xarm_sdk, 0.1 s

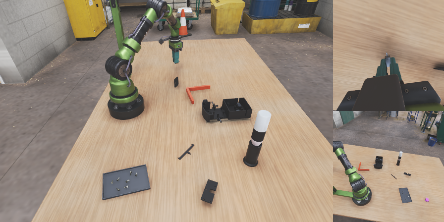R 232 453 50, 0 -1 -100, 43 -90 1, 12. Camera 260 -793 579, -7 80 -60, 100 5 -5
arm.set_servo_cartesian([231.9, 452.5, 49.9, 179.5, 0.0, 25.4])
arm.set_gripper_position(110)

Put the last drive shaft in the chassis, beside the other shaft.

arm.set_servo_cartesian([265.3, 412.3, 59.0, 179.5, 0.2, 16.6])
arm.set_gripper_position(2)
